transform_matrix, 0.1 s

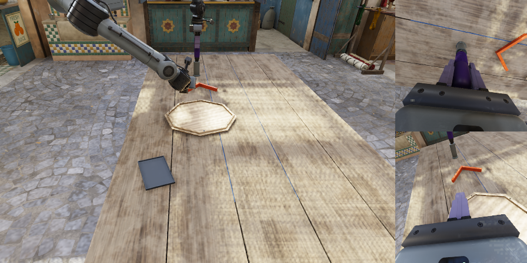R 490 0 137, -25 86 -45, 96 28 0, 0. L 327 462 190, -1 -2 -100, 46 -89 1, 33. Base. Camera 985 -1005 595, -34 77 -54, 91 41 1
right matrix: -0.123 0.961 -0.247 0.490 0.436 0.276 0.856 0.000 0.891 -0.002 -0.453 0.137; gripper: 0.000
left matrix: 0.888 0.460 -0.007 0.327 0.460 -0.888 -0.019 0.462 -0.015 0.014 -1.000 0.190; gripper: 0.033
base: 0.000 0.000 0.000

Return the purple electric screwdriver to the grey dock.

right matrix: -0.123 0.961 -0.247 0.490 0.436 0.276 0.857 0.000 0.891 -0.003 -0.453 0.136
left matrix: 0.888 0.461 -0.008 0.327 0.460 -0.887 -0.020 0.462 -0.016 0.014 -1.000 0.185; gripper: 0.001
